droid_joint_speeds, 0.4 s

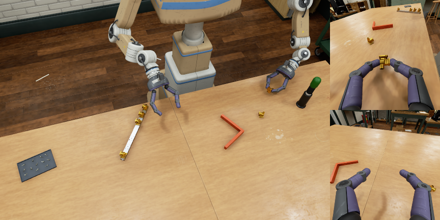R joints -2 26 -2 116 -24 -43 127, 497 -299 187, 87 16 -47, 18 -98 0, 69, tips 0 -43 146, 0 43 146. L joints 43 47 -106 52 25 48 148, 418 280 34, 38 -83 -41, -92 -39 -8, 19, tips 0 18 145, 0 -18 146. Torso joints 556. Base. Camera 1152 -526 1131, -56 18 -81, 29 96 1

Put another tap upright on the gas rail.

[0.00, 0.00, 0.00, 0.01, 0.00, 0.00, 0.00, 0.45, 0.000, 0.000, 0.000, 0.000, 0.000, 0.000, 1.24, 0.18, -0.52, 1.11, -1.37, -1.50, -0.45, 0.97, 0.000, 0.000, 0.000, 0.000, 0.000, 0.000, -0.001, 0.000, 0.000, 0.000]
